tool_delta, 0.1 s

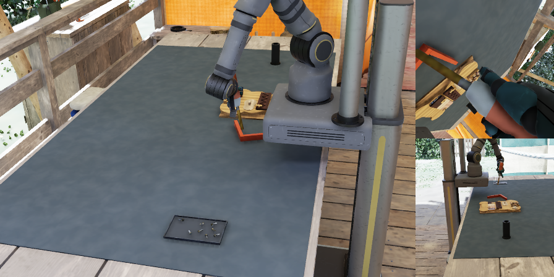R 96 628 1532, 80 28 53, -59 25 76, 0, tips 58 79 65, 17 27 69, 4 21 57. Base. Camera 831, -2 46 89, 100 4 0

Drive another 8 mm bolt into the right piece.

R517480461479496495500t497501502i500499492m501504494 B500500500
